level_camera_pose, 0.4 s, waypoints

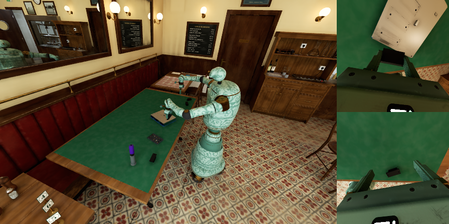R 211 806 1910, 0 100 0, 11 0 99, 110. L 40 863 1345, 4 95 30, 48 -28 83, 57. Base. Camera 996, 2 52 86, 100 -4 0
R553701728500600500511500599110 L510716586504595530548472583057 B500500500

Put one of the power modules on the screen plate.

L498716599469584545568486572046
